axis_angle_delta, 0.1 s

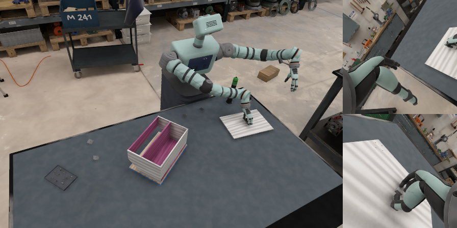R 534 183 14, 0 -1 -100, 99 -12 1, 12, tips 14 22 90, 15 57 92, 5 37 62. L 540 445 270, 0 0 -100, -94 34 0, 81, tips 13 10 103, 18 -89 104, 3 -90 105. Base. Camera 1306 -831 1151, -64 34 -69, 43 90 5

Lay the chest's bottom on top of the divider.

right position: 0.1 0.1 -0.6; rotation: 0.48 -0.55 -0.68 0.1; thumb: 0.0 0.0 0.0; index: -0.1 0.0 -0.1; middle: 0.0 0.0 0.1
left position: 0.0 0.0 0.0
